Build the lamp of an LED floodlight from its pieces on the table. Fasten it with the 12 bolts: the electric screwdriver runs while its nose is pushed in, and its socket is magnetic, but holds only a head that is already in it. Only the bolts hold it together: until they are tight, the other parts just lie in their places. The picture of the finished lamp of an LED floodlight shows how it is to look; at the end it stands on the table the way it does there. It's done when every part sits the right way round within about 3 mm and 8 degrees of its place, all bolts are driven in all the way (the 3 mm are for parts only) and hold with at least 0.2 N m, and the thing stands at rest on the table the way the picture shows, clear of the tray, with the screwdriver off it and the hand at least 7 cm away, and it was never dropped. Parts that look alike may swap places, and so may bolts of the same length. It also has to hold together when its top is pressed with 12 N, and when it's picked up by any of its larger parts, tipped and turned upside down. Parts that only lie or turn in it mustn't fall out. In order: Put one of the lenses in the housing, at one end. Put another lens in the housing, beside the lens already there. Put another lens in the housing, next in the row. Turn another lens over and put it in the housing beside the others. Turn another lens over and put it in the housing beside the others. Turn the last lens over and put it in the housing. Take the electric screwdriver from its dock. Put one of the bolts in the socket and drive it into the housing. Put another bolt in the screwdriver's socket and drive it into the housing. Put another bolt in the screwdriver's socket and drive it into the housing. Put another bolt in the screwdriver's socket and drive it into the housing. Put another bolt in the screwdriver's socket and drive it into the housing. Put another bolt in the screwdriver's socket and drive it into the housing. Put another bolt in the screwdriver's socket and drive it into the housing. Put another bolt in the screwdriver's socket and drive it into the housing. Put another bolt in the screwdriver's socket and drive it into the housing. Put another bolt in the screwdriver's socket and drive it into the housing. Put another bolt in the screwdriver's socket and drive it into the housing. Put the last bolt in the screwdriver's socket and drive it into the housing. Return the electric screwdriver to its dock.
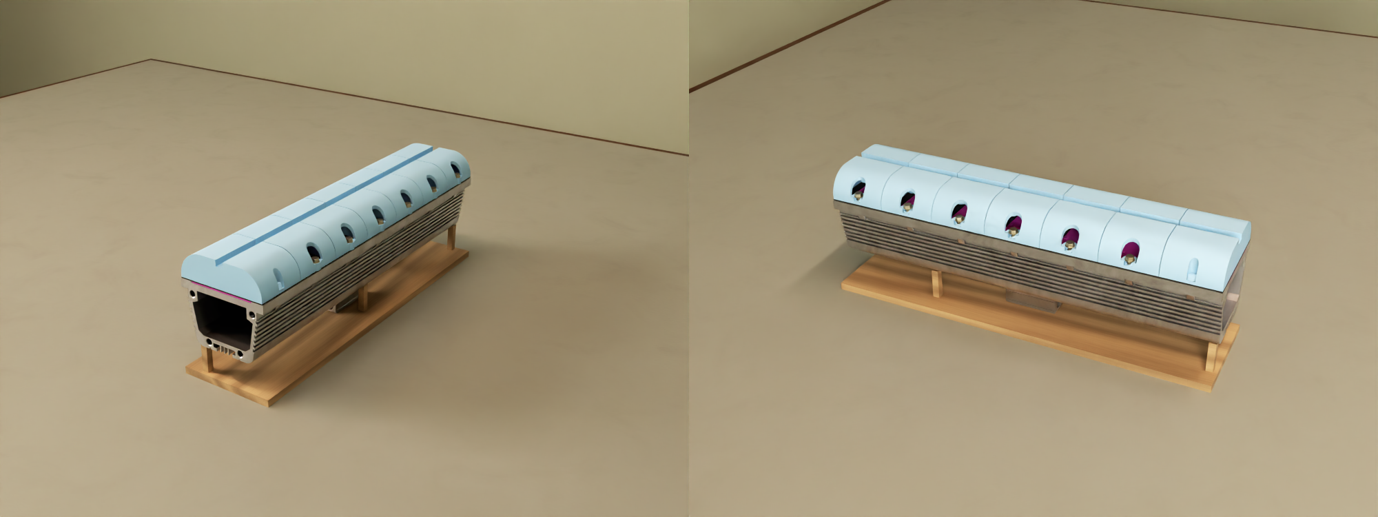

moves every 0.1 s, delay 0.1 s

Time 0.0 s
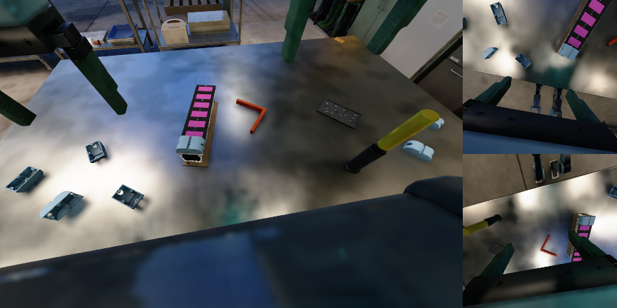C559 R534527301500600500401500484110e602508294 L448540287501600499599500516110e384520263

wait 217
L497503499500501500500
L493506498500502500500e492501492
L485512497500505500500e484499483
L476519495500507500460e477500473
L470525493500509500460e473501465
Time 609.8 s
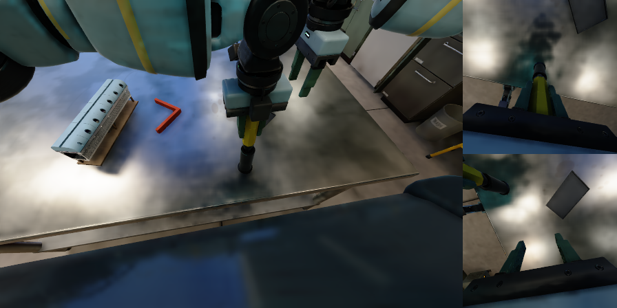C559 R545565337500600500484500599060e608525296 L512574305500600499599500516030e438514285

L500502499
L500501500
L500501500
L500501500
hold
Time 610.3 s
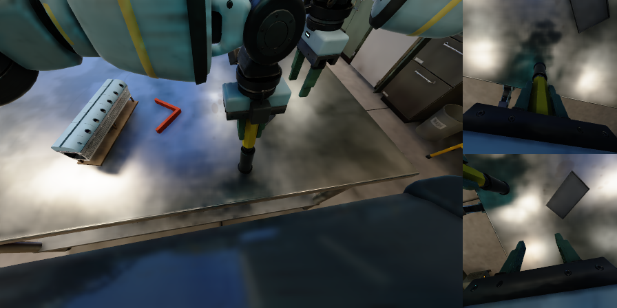C559 R545565337500600500484500599060e608525296 L512575305500600499599500516030e438515285

hold
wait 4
L500501500
L500503500
L500504500
L500504500
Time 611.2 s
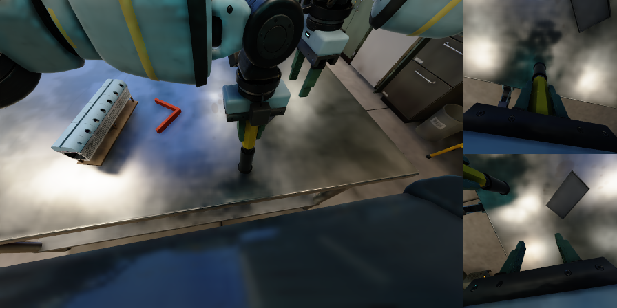C559 R545565337500600500484500599060e608525296 L512576305501600499599500516030e438515285

hold
hold
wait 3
L499501501501500500524
hold
hold
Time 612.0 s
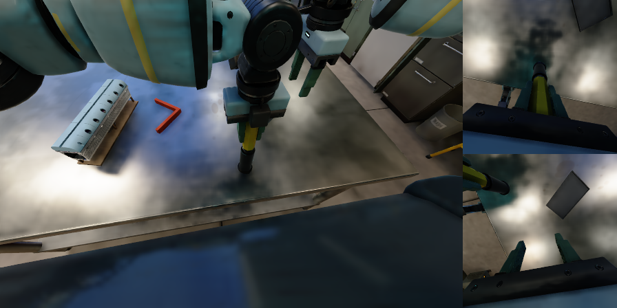C559 R545565337500600500484500599060e608525296 L512577305501600499599499516034e438516285

hold
L500499500
L501494500
L501486500e502490497
L500476499
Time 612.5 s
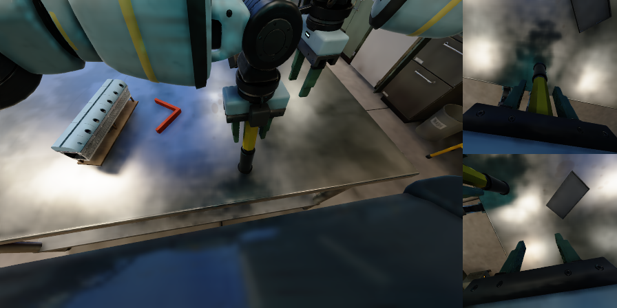C559 R545565337500600500484500599060e608525296 L512576305501600499599499516054e438515285

L499469499
L500465501
L501465502
L501466503e506483493
L500470503
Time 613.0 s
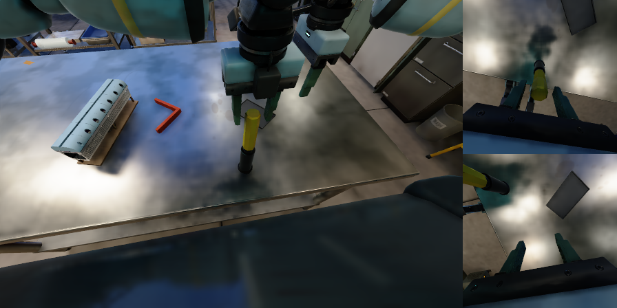C559 R545564337500600500484500599060e608525296 L513560305501600500599499516054e439508282

L500478501
L500487500
hold
L500499500
hold
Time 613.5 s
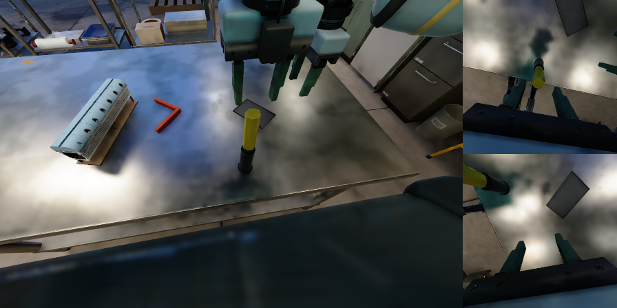C559 R545564337500600500484500599060e608524296 L513549306501600499599499516054e440502280

hold
hold
hold
hold
hold
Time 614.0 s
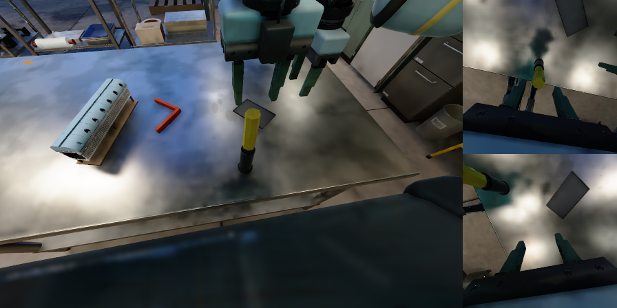C559 R545564337500600500484500599060e608524296 L513549306501600499599499516054e440502280

hold
hold
hold
hold
hold
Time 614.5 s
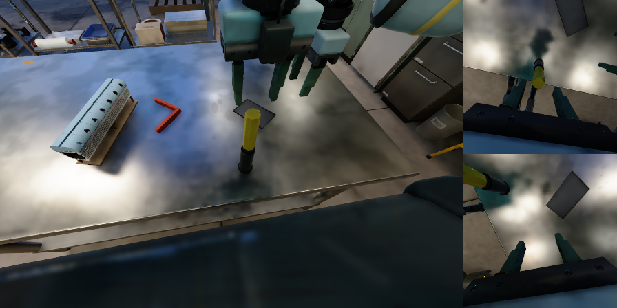C559 R545564337500600500484500599060e608524296 L513549306501600499599499516054e440502280

done
